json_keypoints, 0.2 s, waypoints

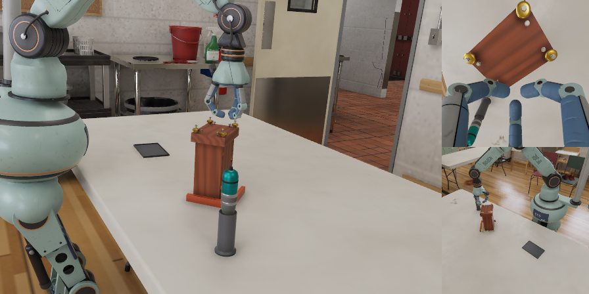R 391 -388 239, 0 0 -100, 89 -46 0, 18, tips 0 -17 133, 14 8 133, -14 8 133. Base. Camera -193 -1315 494, 50 82 -29, 86 -51 6
{"arm": {"points": [391.2, -388.2, 358.7, 374.6, -379.3, 238.7, 408.0, -396.4, 238.7], "thumb": [0.0, -17.1, 132.9], "index": [14.4, 8.2, 132.7], "middle": [-14.3, 8.4, 132.5]}, "base": [0.0, 0.0, 0.000]}

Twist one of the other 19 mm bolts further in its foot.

{"arm": {"points": [377.1, -400.9, 358.7, 359.0, -405.4, 238.7, 395.0, -395.3, 238.7], "thumb": [0.0, -17.1, 133.0], "index": [13.6, 7.4, 132.0], "middle": [-14.0, 7.8, 131.6]}, "base": [-0.7, -0.5, 0.000]}
